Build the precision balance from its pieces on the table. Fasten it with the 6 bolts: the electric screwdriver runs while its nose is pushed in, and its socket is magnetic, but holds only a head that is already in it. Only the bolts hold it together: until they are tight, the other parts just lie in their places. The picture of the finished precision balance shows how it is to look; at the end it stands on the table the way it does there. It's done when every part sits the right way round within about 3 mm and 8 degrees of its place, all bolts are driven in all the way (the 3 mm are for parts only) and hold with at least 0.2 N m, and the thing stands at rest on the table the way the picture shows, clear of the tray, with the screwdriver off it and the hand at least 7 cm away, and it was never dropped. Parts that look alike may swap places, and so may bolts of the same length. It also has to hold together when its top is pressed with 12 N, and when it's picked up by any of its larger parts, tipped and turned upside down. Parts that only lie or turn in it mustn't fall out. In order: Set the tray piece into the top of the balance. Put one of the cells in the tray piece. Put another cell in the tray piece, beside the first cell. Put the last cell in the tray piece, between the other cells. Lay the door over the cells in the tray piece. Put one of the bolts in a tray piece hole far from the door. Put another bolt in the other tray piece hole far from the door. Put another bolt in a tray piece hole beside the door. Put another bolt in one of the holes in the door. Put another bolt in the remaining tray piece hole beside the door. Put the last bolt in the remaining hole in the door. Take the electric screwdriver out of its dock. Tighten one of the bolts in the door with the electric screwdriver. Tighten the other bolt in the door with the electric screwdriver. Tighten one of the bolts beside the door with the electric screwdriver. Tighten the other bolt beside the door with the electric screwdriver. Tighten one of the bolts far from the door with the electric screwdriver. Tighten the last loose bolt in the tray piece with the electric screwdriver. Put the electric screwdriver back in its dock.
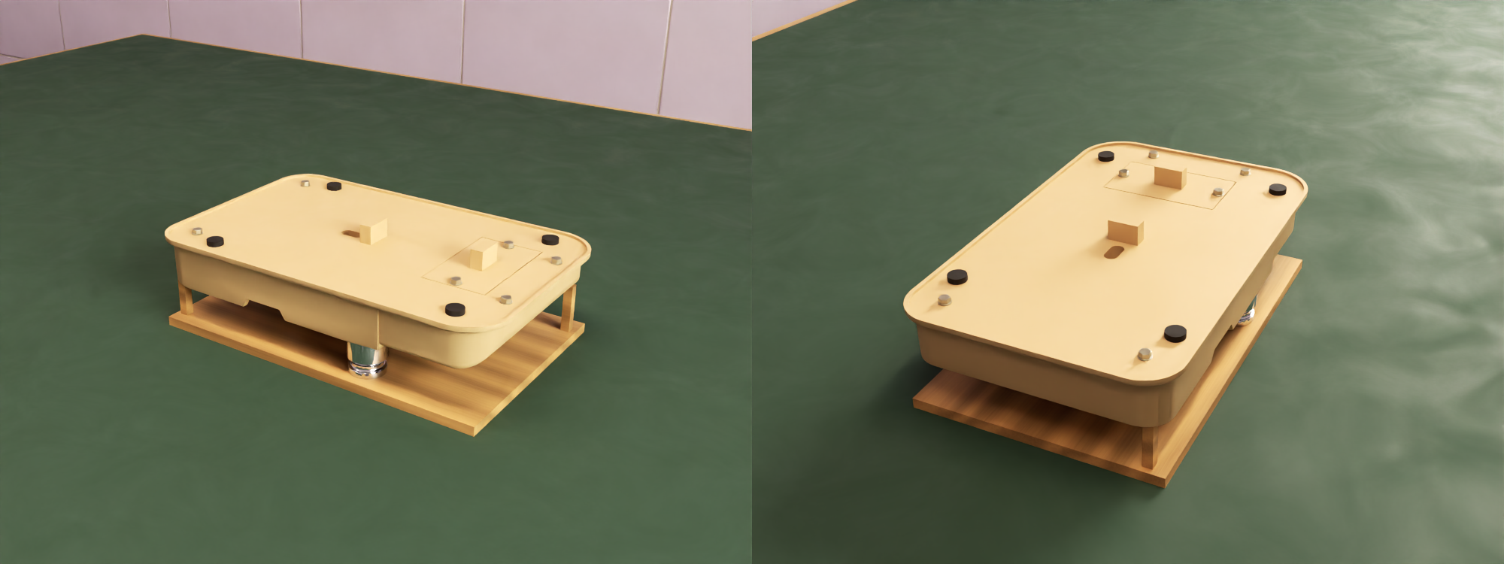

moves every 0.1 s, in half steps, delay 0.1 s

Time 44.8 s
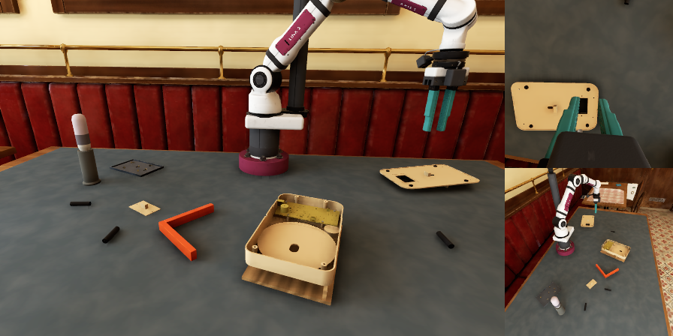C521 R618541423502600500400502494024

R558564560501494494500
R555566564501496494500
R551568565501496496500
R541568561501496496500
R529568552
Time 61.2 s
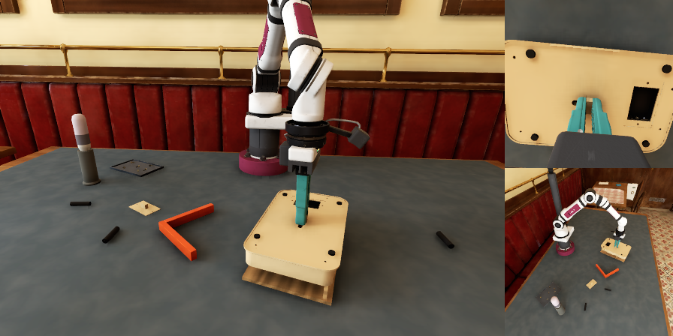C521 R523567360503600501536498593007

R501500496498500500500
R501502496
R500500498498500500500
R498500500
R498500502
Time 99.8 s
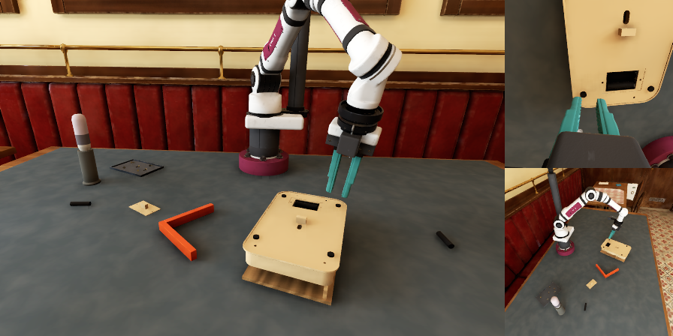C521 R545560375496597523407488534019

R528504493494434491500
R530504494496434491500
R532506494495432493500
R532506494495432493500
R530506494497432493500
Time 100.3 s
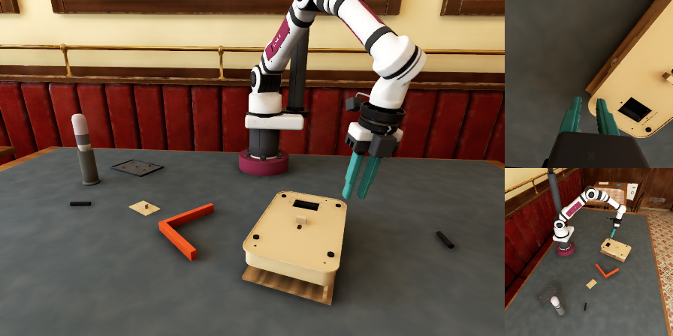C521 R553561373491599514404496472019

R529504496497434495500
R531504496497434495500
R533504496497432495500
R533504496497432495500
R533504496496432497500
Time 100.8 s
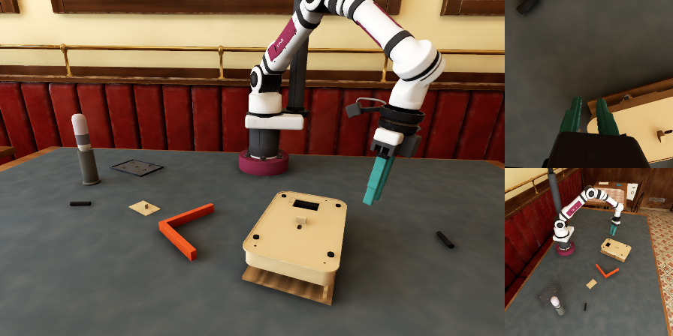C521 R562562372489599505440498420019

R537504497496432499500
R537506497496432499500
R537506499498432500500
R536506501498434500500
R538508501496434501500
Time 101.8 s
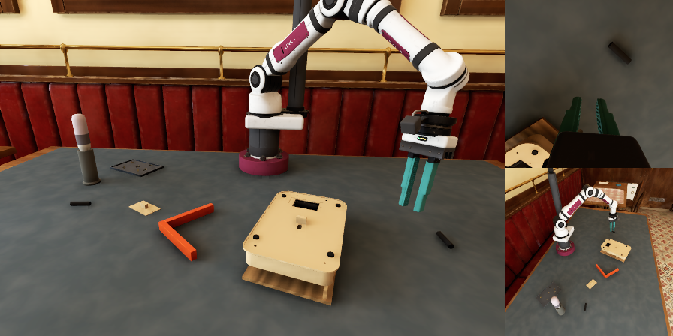C521 R582566372492599487560494420019

R543516508495432505500
R543518508495432505500
R541520510495434507500
R539524510495438507500
R537530509495442507500
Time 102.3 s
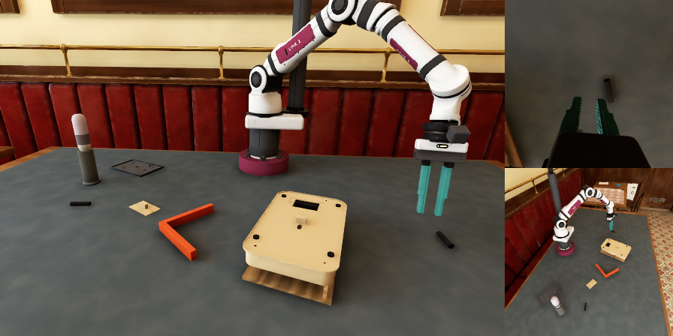C521 R593571374497598478596497471019

R527532507497458504500
R516528503498478502500
R506518501500492500500
hold
hold
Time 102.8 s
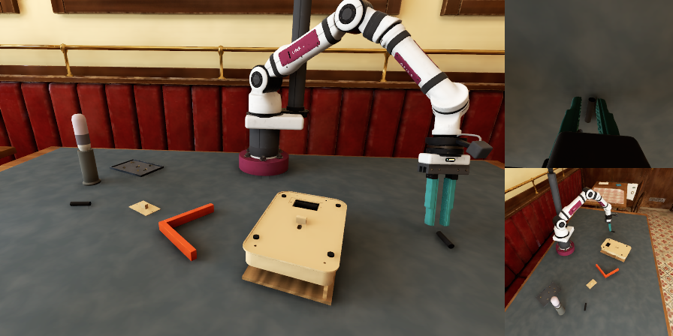C521 R598578376500597476600500498019

R500500500
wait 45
R500500498
R500502492506502499500
R499504484515504499500
R499506473525506499500
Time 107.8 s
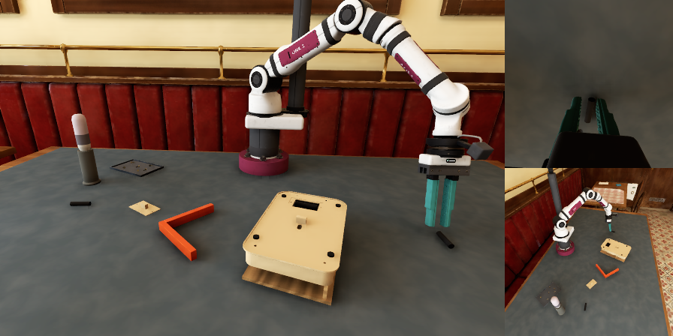C521 R598578374500598480600499497019

R502510470529508499500
R503514474525506499500
R501518484515504497500
R500516492507502497500
R501512496
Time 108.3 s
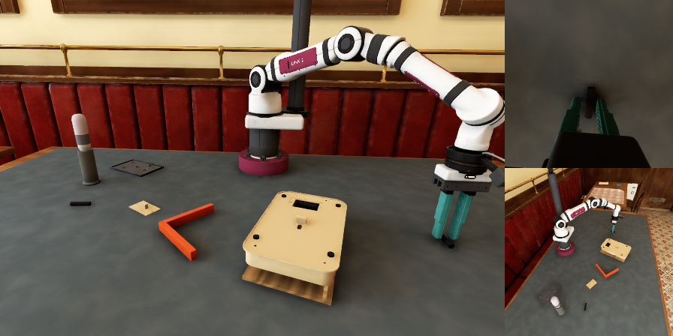C521 R598581369501600500600499491019

hold
hold
hold
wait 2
R500500500500500500480
hold
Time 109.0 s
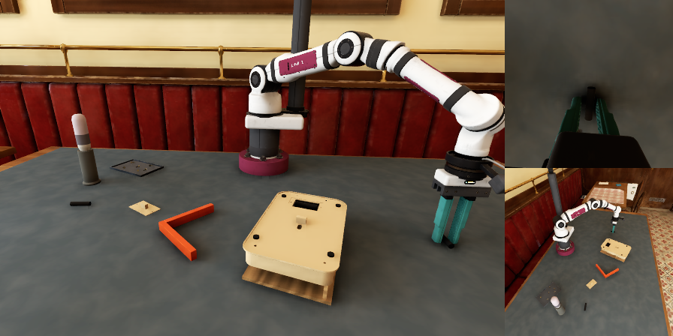C521 R598582368501600500600499491019

hold
hold
hold
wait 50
R500496500
R500484500
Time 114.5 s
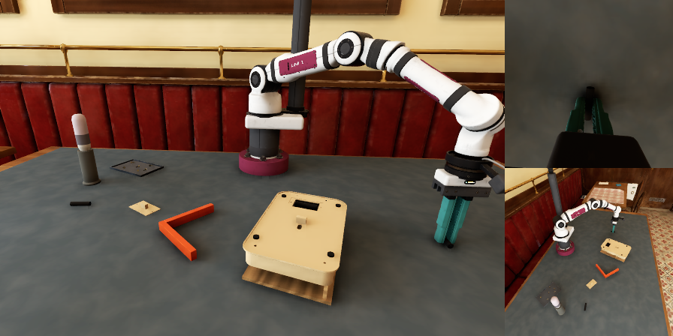C521 R598582368501600500600499491009

R498470500500506500500
R487460495498524502500
R476458489497542504500
R471464484495556503500
R467474483493564503500
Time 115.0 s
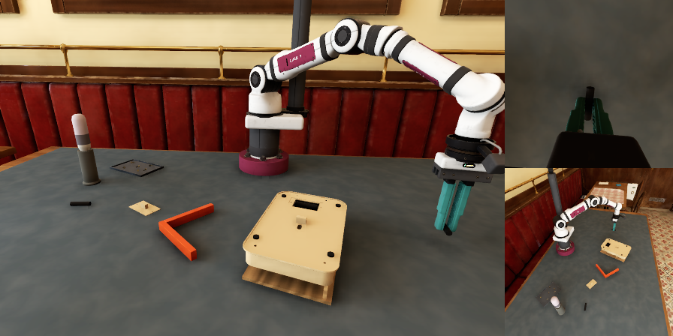C521 R594572366500600497593499464009

R464480485493566503500
R462482486494566501500
R462482486492566500500
R463482489492566500500
R463484489492566498500
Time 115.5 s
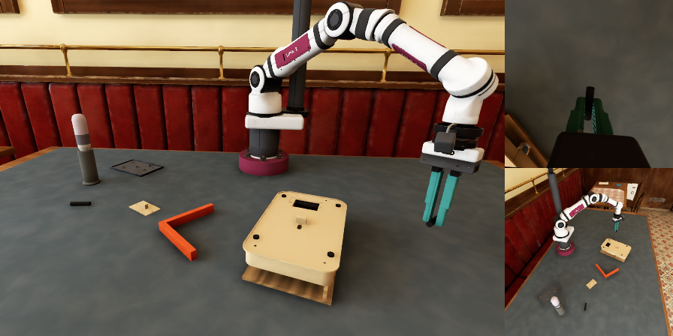C521 R584567363496600492554495416009

R463486491492566498500
R463486491490566498500
R465486493491566496500
R464486495491568494500
R464488495491568494500
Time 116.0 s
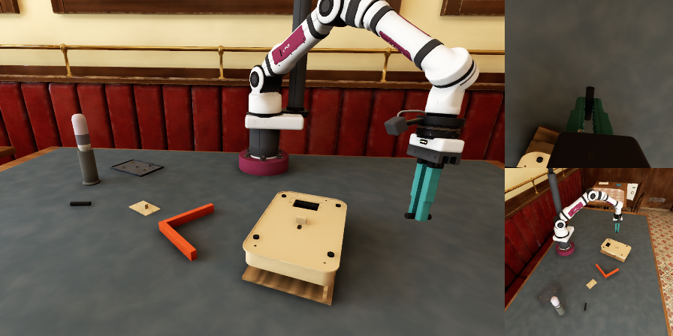C521 R574564360493599487494486401009

R465488493491566494500
R465488493491566494500
R464488497491566494500
R463488501489566492500
R463490501489566492500
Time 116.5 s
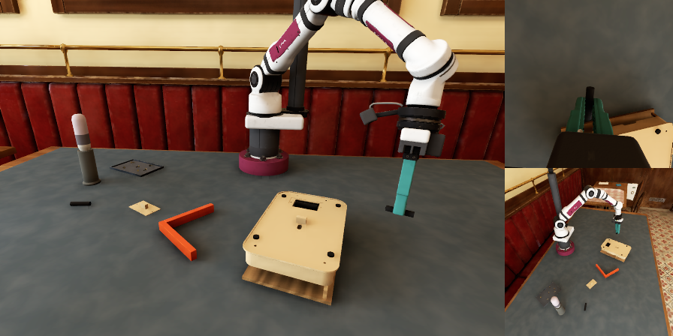C521 R565560359490598483436481425009

R463492501489564492500
R463492503490564490500
R464492505490566490500
R466494506488566488500
R466496506488564488500
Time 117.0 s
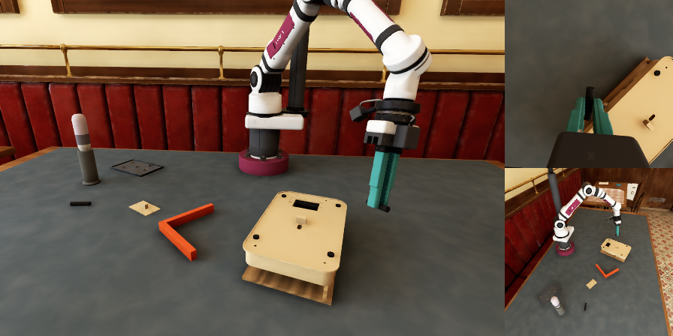C521 R555558360489597479404484478009

R466494508488564488500
R468494508488566488500
R467496510491566486500
R467496510489564484500
R469498512489564484500
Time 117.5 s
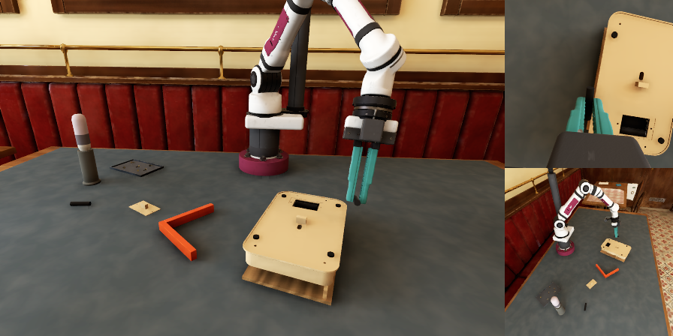C521 R546557362488596475408498539009

R471498515489564484500
R472496517489564484500
R470498517489564484500
R470498517489564482500
R470498519489564482500
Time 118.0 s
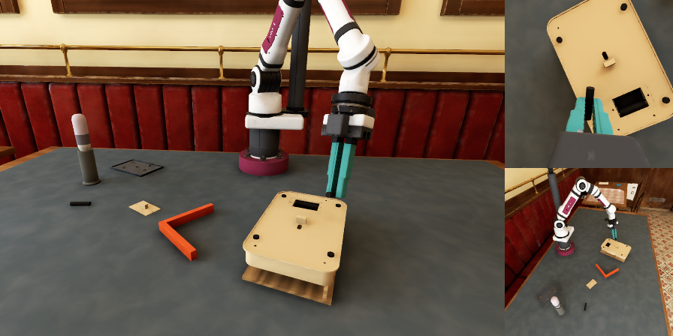C521 R538556366488595473447517583009

R471500521489564482500
R471504521489564482500
R473508521490564480500
R476512520492562480500
R478518520492558480500
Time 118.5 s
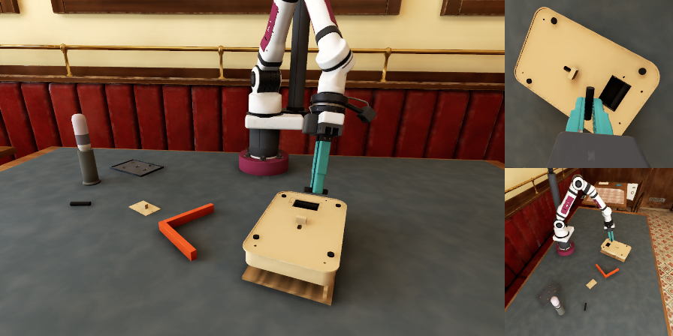C521 R530558372488595470507530595009

R482522519493548484500
R489522514496530491500
R497520507497516495500
R499512504
hold
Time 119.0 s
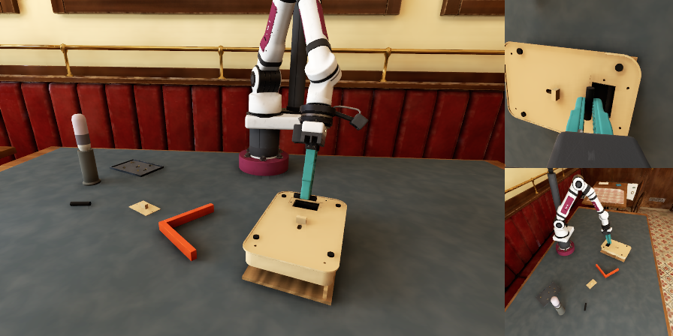C521 R528563375488594469534533588009

hold
hold
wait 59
R500504500
R502510498
R502516498500500498500
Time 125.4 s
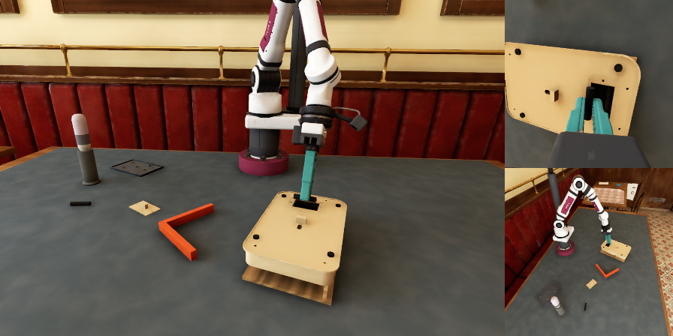C521 R528564375488594469533533588009

R500518500
R500518500
R500514498
R500508498
hold
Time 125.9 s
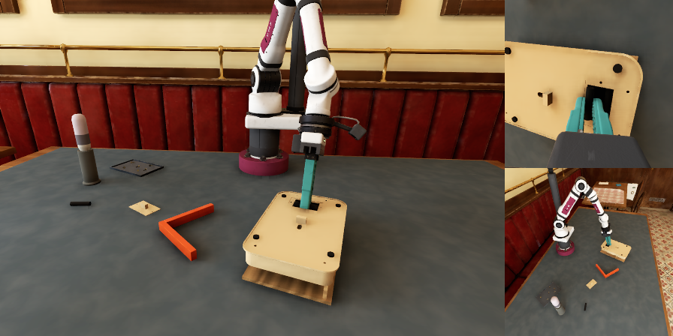C521 R528568375489595470534532588009

R500500500500500500515
R500500500500500500507
hold
hold
hold
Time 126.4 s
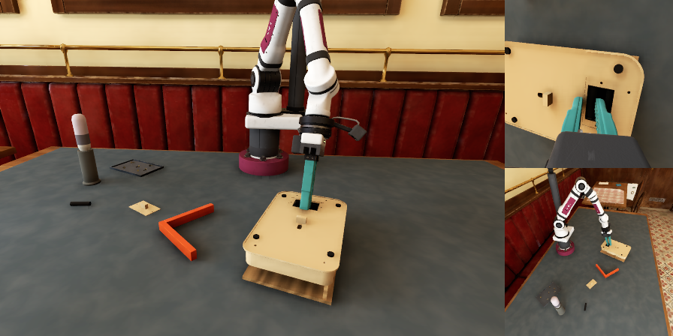C521 R528568375489595470534532588016

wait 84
R500490500
R498476500
R491464494501492504500
R480454488502482509500
R461462482507468516500
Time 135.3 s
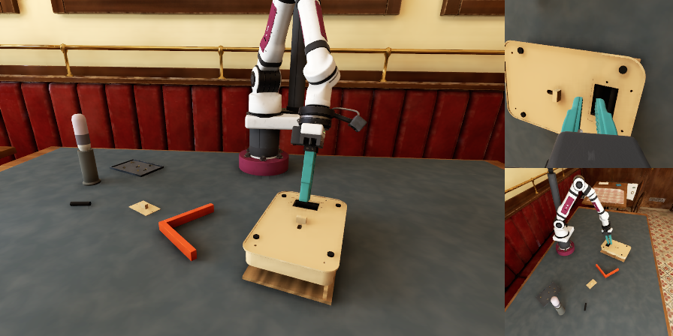C521 R526561373489595469527533591016

R439476476510452522503
R427486476513444525500
R423490479515440525500
R420492480515440525500
R418494480515440525500
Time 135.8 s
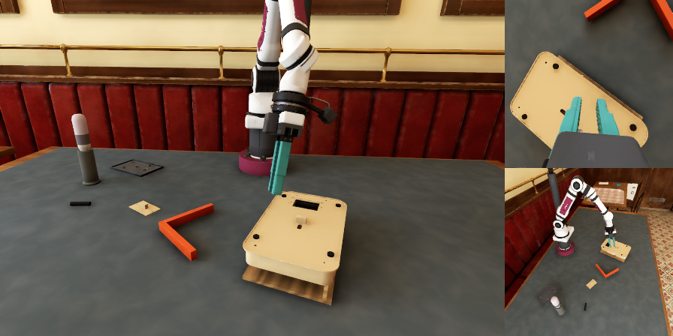C521 R507556368484595474473521594019

R416496484517438526500
R412498489520438524500
R410500491520438522500
R408502492520438522500
R409502498520438520500
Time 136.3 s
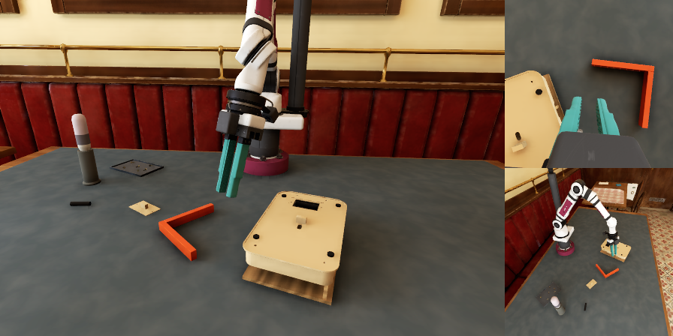C521 R484556364479595479423497564019

R411502507521438518500
R412504513521438518500
R411506517523438517500
R413508518523438517500
R413512520524438515500
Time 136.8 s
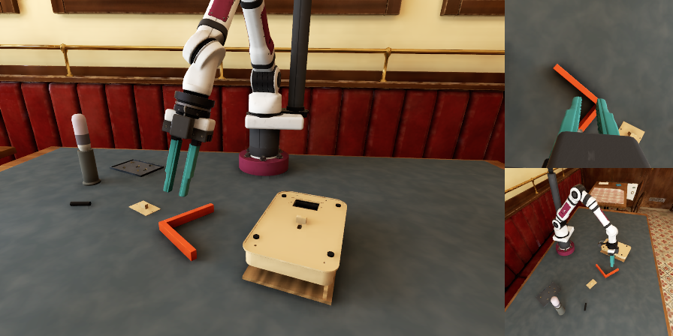C521 R460557368476596485403477508019

R413514526524438513500
R413514530524438511500
R412516534522438510500
R413520538522436510500
R414520542523436509500
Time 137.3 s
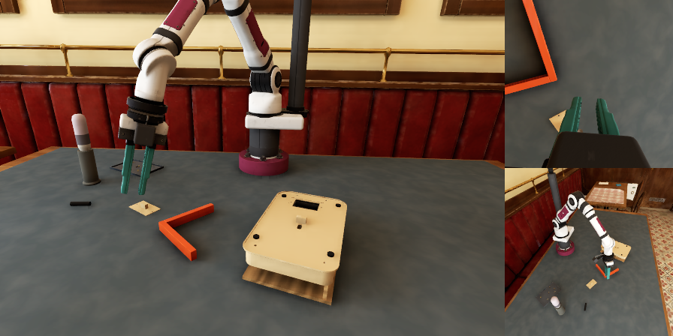C521 R437561376475596491419474448019

R414520544525436507500
R417522549523436507500
R419526551524436505500
R419528558524436505500
R422530564522436504500
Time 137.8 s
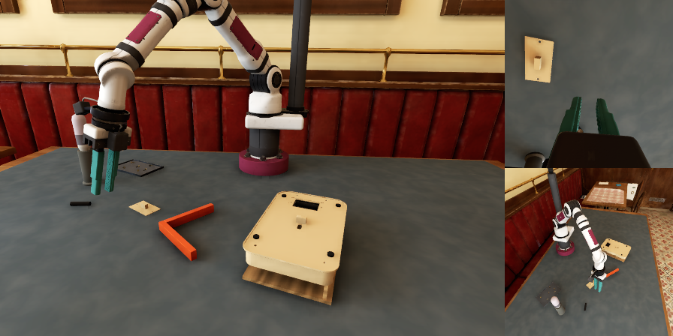C521 R415567390476597496465487407019

R433536560520442502500
R445544552516450501500
R464540536512466502500
R484534519506484501500
R495520507
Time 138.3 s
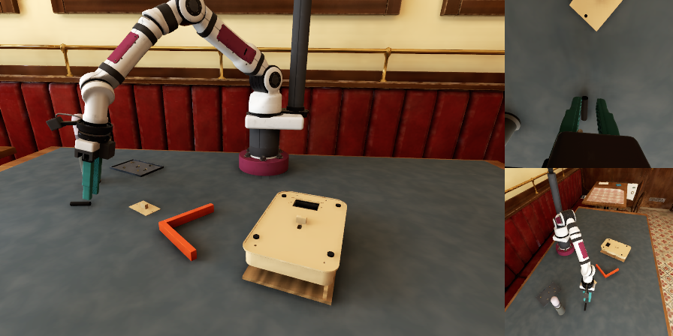C521 R403577402477597499502499400019

R498508502
hold
hold
hold
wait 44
R498500500500498498500
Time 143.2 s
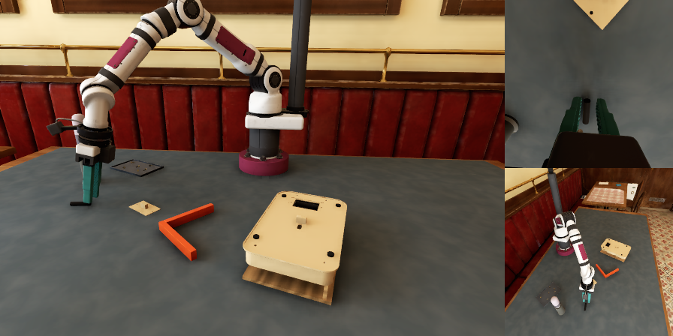C521 R403578402476597499502499400019

R492500500501498494500
R484504501502500488500
R473506501501498482500
R471510501500498480500
R478514500499498484500
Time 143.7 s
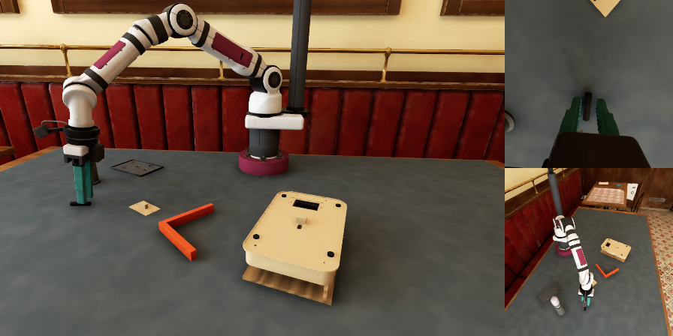C521 R398579402489599500504500400019

R485516501500498492500
R492516500498500498500
R496510501
R498504502500500500500
hold
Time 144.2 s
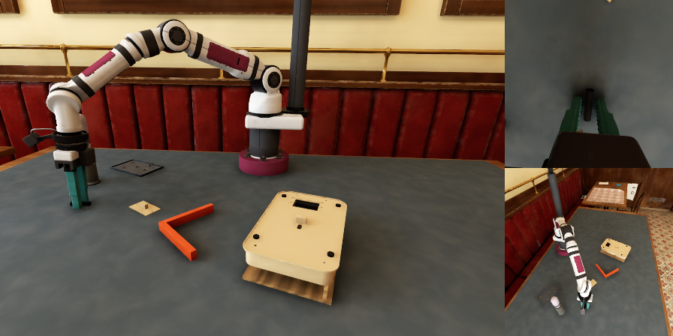C521 R396582402493600499504499400019

hold
R500500500500500500480
hold
hold
hold
hold
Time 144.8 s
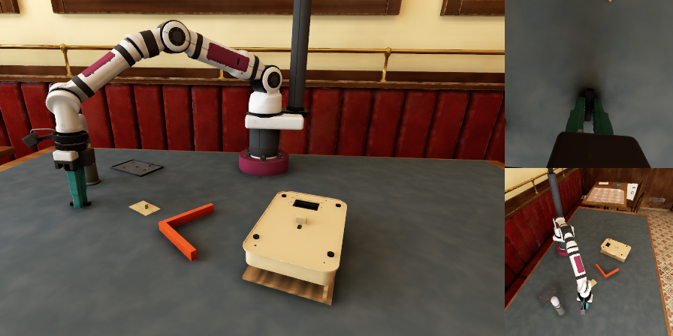C521 R395583402493600499504499400009

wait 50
R500496500
R500486498
R503474494
R513460486500502500500
R525452474
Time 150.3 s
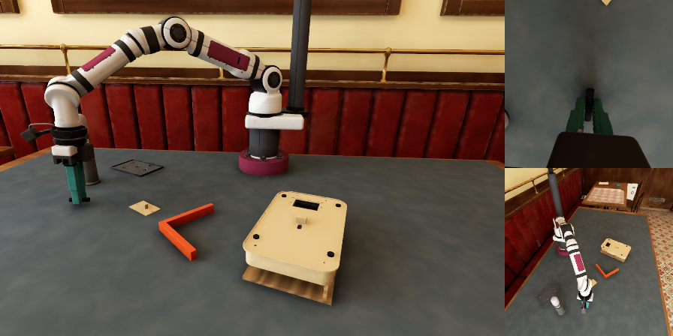C521 R396577401493600499504499400009

R548458454500504498500
R563466439500506498500
R573470437498506498500
R579470440498508498500
R587472442500508498500
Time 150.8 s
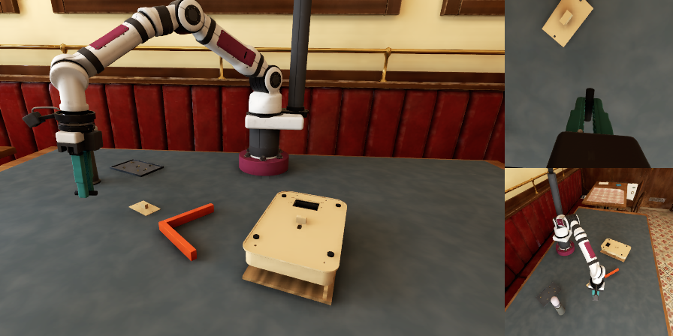C521 R413567386493600499498499400009

R591472442501508496500
R592476445499508496500
R592480447498508498500
R591480452500506498500
R591480461501508496500
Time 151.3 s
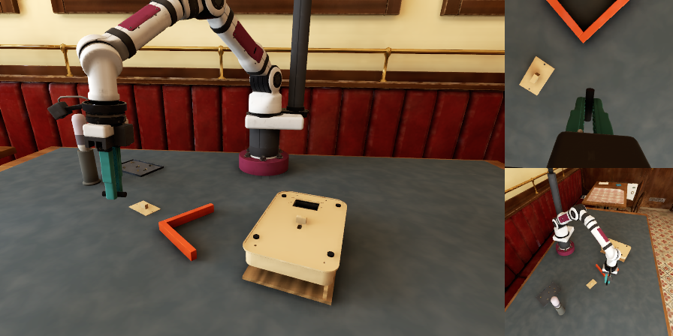C521 R438561371494600500491499400009

R596480470499508496500
R600484477500508498500
R602486479500508498500
R603488481500508498500
R604488488500508498500
